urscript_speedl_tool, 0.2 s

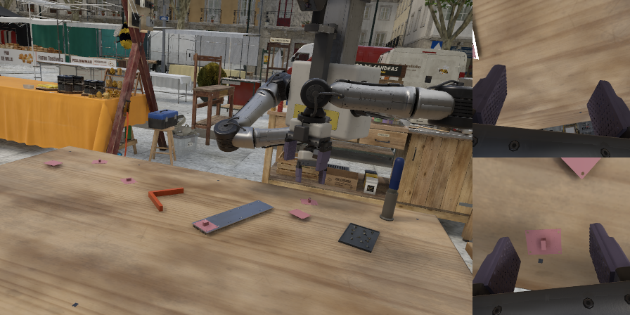R 306 398 1150, -1 96 -27, -100 -3 -7, 76. L 200 235 831, -1 100 0, 70 0 -71, 88. Base. Camera 501, 2 28 96, 100 -9 0

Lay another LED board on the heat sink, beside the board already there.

speedl(in_tool([-0.043, -0.063, -0.002, 0.00, 0.01, 0.39]), a=5) # right
rq_move(49) # right
speedl(in_tool([0.000, 0.000, 0.000, 0.00, 0.00, 0.00]), a=5) # left
rq_move(15) # left
set_base([0.000, 0.000, 0.00])
